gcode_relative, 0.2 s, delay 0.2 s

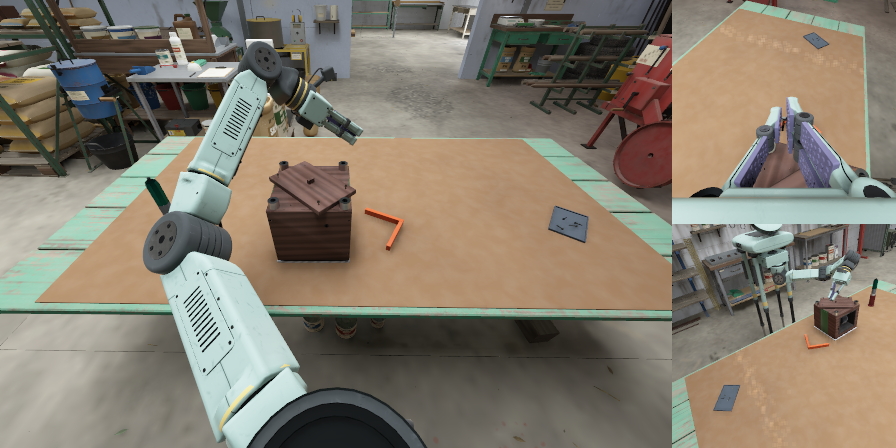R 855 -36 300, 20 -77 -61, -95 -30 5, 6. Base. Head 0 43. Camera 239 0 564, 73 0 -68, 0 -100 0

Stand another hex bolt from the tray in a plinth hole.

G91 G1 X5.1 Y35.3 Z-8.9 A-7.8 B-1.0 C-1.0 S3.8
